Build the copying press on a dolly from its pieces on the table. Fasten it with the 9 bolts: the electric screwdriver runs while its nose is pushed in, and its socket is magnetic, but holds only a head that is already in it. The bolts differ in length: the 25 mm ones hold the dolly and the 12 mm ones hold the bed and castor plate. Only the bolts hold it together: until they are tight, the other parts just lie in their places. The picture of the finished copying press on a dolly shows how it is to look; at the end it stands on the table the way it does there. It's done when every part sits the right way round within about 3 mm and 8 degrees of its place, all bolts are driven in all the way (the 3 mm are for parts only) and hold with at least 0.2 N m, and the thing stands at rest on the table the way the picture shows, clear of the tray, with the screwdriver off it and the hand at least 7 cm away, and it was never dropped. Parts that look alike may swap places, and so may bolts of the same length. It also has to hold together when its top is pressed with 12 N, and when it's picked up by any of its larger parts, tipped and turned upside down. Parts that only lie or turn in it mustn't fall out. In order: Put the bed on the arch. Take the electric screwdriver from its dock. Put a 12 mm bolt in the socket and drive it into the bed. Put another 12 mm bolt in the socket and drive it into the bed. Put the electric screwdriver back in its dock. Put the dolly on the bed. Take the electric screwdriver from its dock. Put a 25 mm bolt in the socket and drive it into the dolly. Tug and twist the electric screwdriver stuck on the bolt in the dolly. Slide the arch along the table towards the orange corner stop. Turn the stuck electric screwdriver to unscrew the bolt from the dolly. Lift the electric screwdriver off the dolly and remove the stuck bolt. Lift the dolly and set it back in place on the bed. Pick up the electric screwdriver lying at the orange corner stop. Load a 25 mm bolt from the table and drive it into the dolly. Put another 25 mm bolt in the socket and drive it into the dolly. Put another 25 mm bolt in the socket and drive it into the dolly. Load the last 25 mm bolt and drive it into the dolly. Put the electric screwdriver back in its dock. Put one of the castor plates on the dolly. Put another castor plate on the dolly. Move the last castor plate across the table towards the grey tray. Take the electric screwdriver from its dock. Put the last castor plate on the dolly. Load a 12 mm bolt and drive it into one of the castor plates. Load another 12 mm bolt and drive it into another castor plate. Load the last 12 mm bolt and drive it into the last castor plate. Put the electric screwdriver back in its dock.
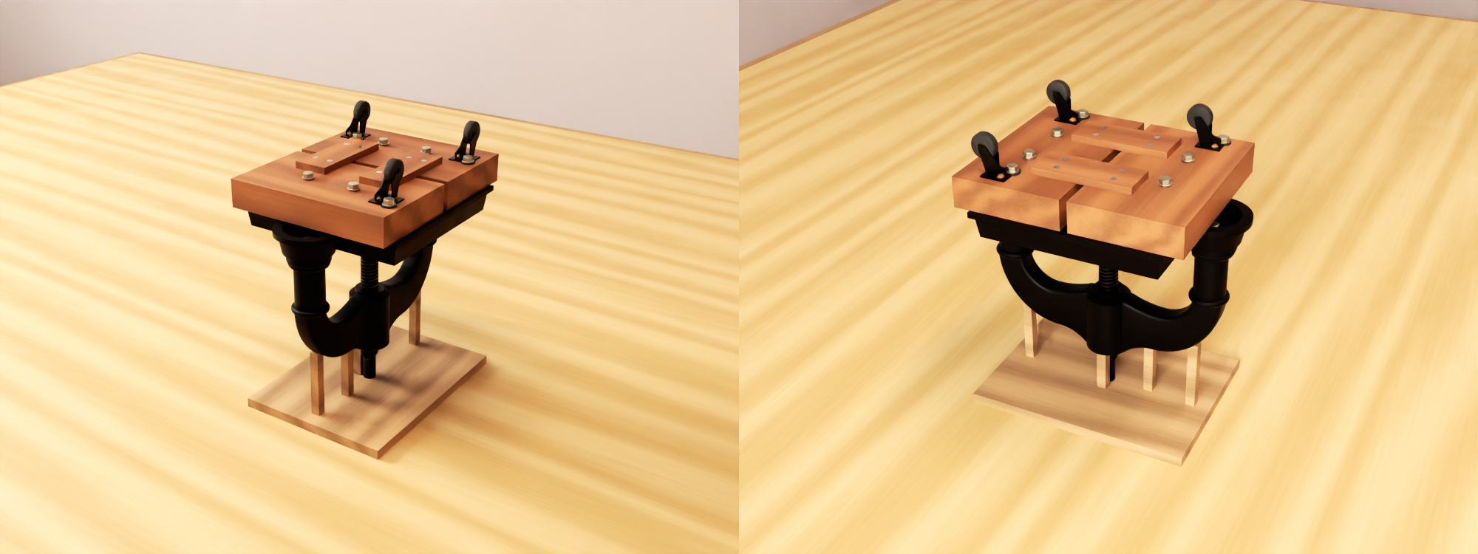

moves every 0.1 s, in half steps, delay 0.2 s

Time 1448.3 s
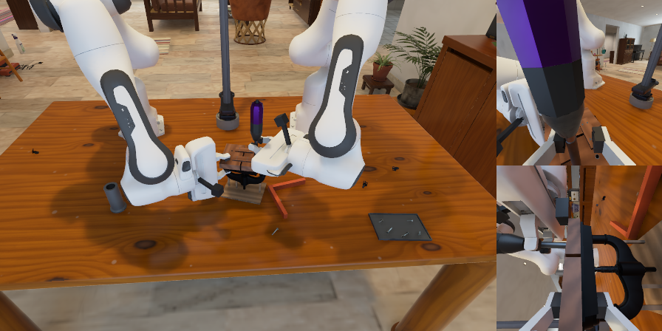C539 R488629418589500546500600500034e404528445 L506612420418501557557505582028e569520463

L501500501496536501500
L501500501496534501500
L501502501497534500500
L501500501497536500500
